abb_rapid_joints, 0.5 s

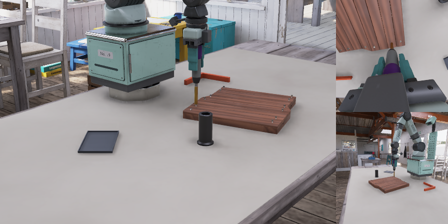R joints 5 26 5 138 -8 16 -6, 316 -32 167, 0 0 -100, 24 -97 0, 35. Camera 1287 -1265 583, -62 70 -34, 75 66 -1
MoveAbsJ [4.8,26.1,5.0,138.5,-8.2,15.7,-6.3], vmax, fine, tool0;
g_MoveTo 34.6;

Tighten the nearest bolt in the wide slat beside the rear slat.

MoveAbsJ [4.5,26.8,4.7,138.5,-8.3,15.1,-6.1], vmax, fine, tool0;
g_MoveTo 25.3;
